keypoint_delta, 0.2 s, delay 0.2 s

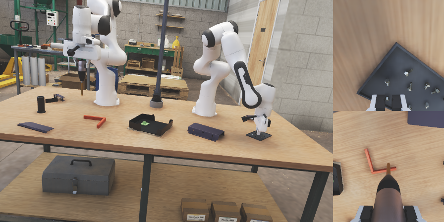R -420 198 1286, 0 100 0, -97 0 25, 37. L 592 490 1339, 0 100 0, 17 0 98, 8. Camera 527, 3 30 95, 99 -10 0

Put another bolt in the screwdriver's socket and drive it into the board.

R500499500490500502510500497 L504512500499501504500500494
